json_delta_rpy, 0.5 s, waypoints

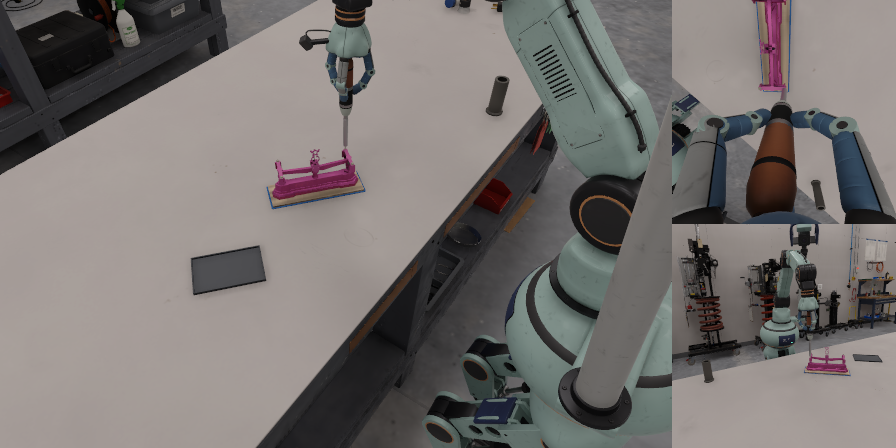R 556 -121 239, -1 6 -100, 39 -92 -6, 22, tips 0 -25 144, 15 8 142, -14 7 142. Base. Camera -14 659 836, 42 -54 -73, -79 -61 -1

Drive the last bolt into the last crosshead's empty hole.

{"arm": {"position": {"x": -0.1, "y": 0.0, "z": 0.9}, "grip": 0.05, "thumb": {"thumb_x": 0.0, "thumb_y": 28.8, "thumb_z": -16.9}, "index": {"index_x": -19.0, "index_y": -16.1, "index_z": -15.0}, "middle": {"middle_x": 19.0, "middle_y": -17.0, "middle_z": -15.0}}, "base": {"forward": 0.1, "left": 0.0, "turn_left": 0.0}}
